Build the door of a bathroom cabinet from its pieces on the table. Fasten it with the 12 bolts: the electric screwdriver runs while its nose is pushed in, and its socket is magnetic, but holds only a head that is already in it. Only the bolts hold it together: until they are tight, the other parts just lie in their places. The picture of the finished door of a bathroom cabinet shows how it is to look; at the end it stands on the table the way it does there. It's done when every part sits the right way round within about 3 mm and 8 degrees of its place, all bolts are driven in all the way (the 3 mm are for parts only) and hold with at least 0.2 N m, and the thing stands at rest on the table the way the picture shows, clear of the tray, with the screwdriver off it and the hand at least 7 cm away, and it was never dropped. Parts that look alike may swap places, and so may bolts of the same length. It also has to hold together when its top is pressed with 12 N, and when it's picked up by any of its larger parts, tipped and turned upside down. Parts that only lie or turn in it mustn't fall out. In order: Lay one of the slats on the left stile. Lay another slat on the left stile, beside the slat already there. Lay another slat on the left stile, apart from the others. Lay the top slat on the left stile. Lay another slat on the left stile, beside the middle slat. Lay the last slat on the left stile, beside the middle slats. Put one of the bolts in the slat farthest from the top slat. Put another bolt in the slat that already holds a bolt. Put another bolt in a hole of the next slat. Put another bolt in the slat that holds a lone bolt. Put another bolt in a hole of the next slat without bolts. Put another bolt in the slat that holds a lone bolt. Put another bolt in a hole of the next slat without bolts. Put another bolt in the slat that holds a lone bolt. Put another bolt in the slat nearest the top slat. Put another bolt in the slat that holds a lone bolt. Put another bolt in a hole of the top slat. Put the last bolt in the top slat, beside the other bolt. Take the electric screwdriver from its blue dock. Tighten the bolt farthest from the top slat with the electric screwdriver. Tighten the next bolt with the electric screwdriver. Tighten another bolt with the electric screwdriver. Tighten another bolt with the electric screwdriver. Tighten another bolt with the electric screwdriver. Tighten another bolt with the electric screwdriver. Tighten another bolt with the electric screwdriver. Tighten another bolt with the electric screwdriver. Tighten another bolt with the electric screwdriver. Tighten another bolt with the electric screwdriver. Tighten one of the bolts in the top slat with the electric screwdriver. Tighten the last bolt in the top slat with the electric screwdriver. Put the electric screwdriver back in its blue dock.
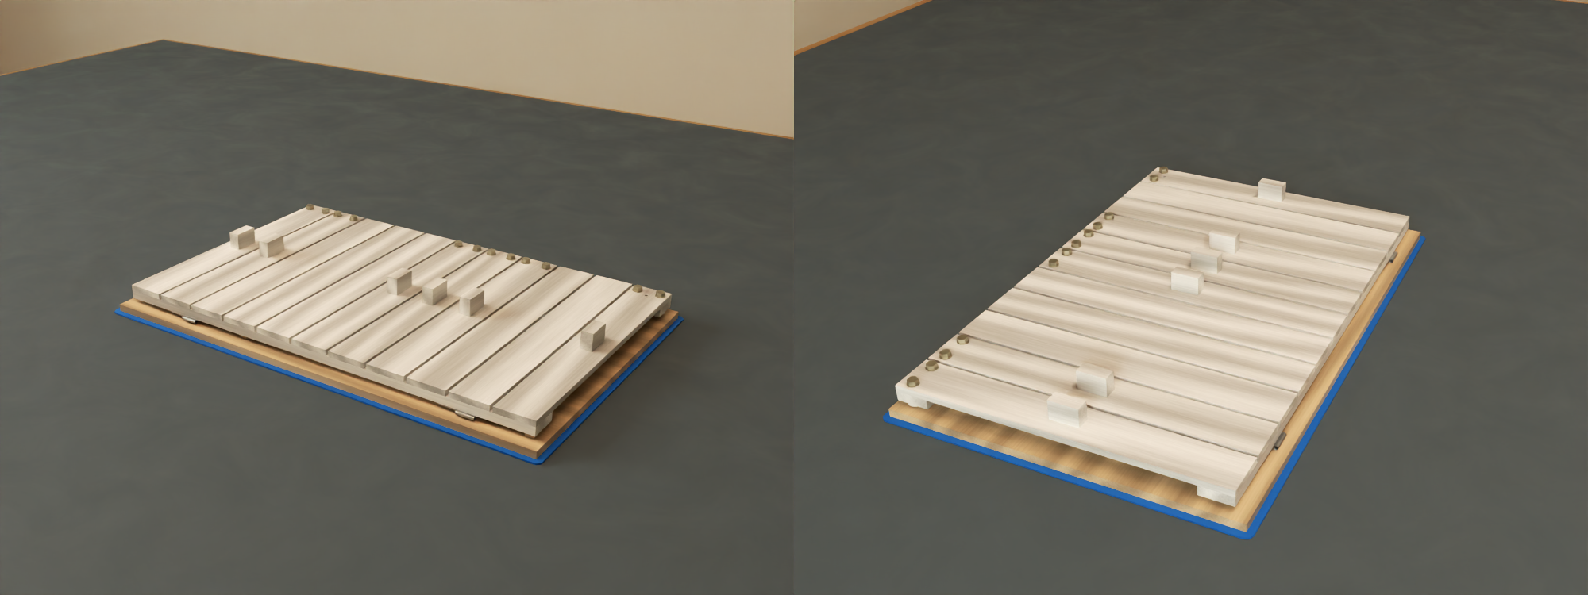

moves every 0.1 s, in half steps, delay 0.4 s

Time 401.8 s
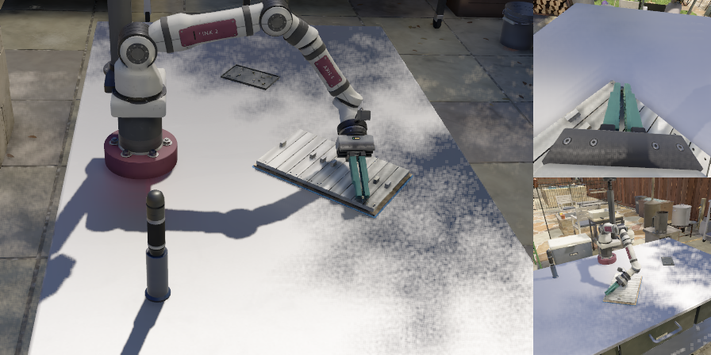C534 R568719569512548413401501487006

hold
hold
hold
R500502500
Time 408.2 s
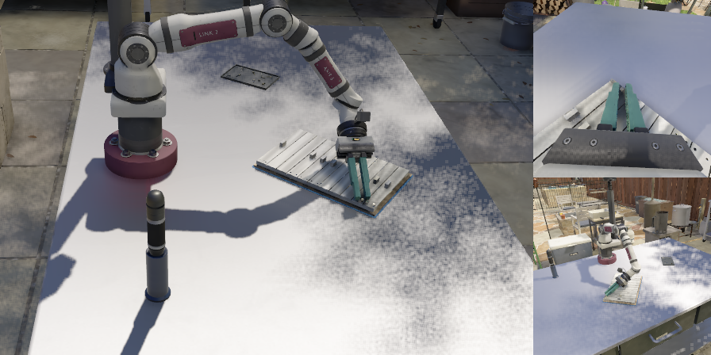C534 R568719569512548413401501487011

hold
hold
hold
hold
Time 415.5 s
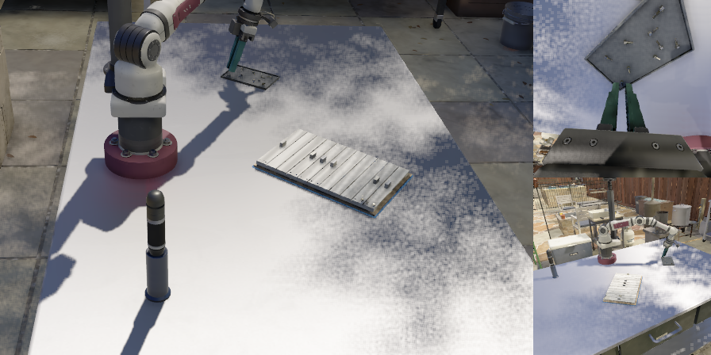C534 R488721725472595489536500407011

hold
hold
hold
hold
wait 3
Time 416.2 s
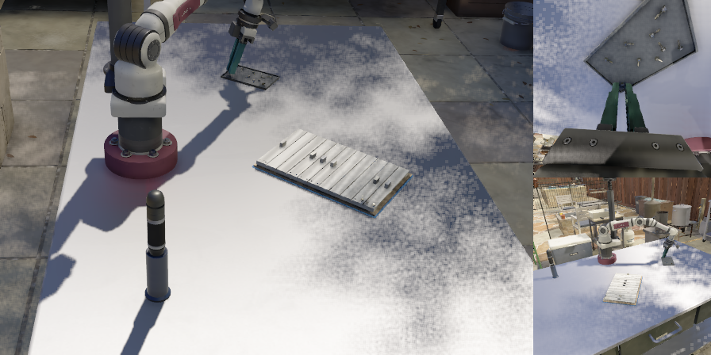C534 R488722725472595490535500406011

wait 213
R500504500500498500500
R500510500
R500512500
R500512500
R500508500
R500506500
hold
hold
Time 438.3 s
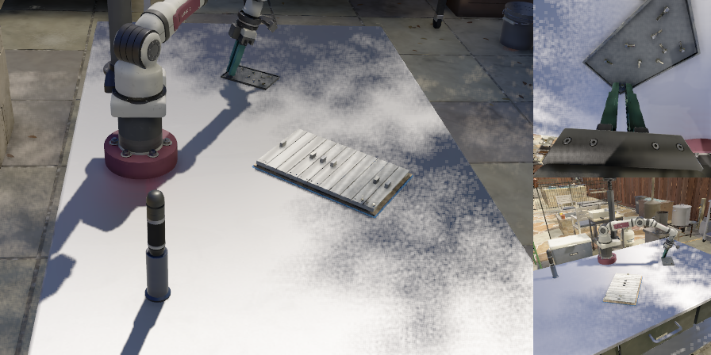C534 R488724725472595489536500407011

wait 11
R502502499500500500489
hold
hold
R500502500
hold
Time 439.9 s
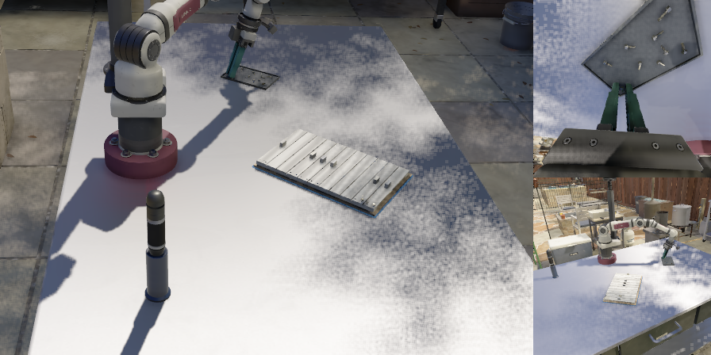C534 R488725725472595490536500407011

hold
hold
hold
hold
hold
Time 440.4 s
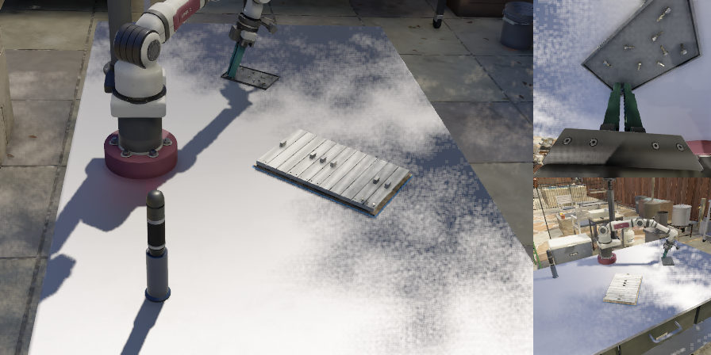C534 R488725725472595489536500407006

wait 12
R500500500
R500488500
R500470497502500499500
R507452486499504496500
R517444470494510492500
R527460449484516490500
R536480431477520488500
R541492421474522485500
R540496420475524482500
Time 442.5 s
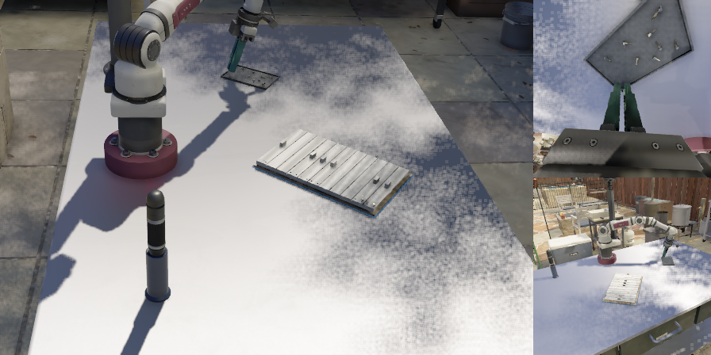C534 R489717723474596490534500406006

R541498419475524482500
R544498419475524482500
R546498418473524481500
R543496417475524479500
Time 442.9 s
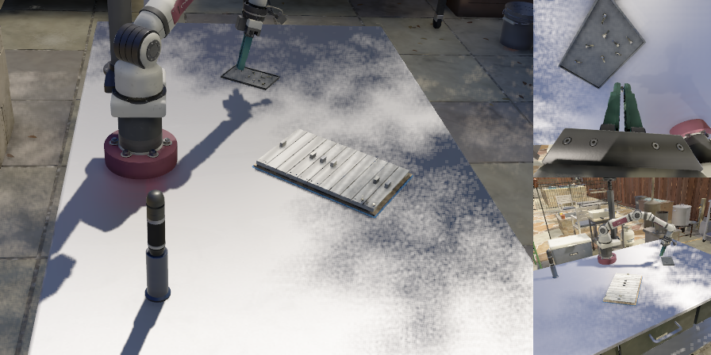C534 R497713709481596480518483403006

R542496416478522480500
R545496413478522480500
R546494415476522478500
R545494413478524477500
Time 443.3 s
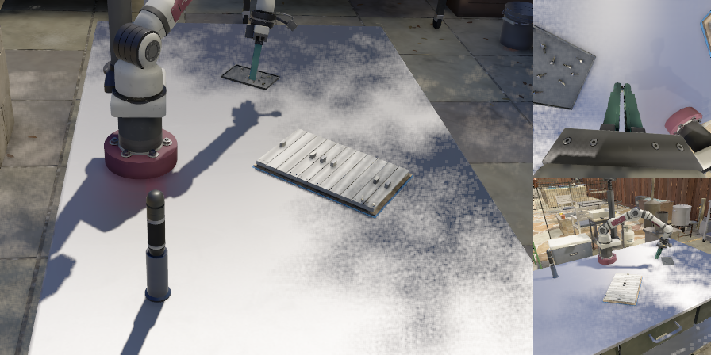C534 R506713692489594466498466406006

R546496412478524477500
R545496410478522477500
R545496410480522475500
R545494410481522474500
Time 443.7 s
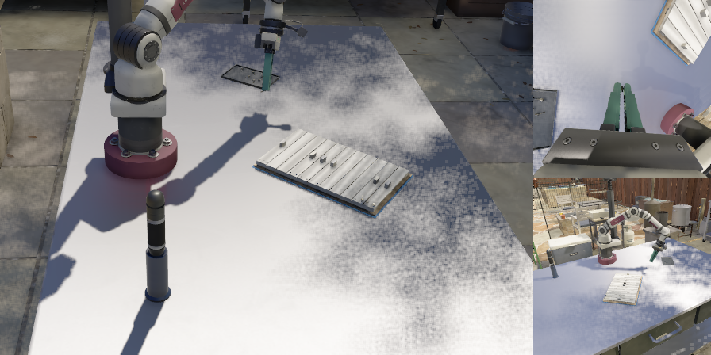C534 R516712674497589454476455414006

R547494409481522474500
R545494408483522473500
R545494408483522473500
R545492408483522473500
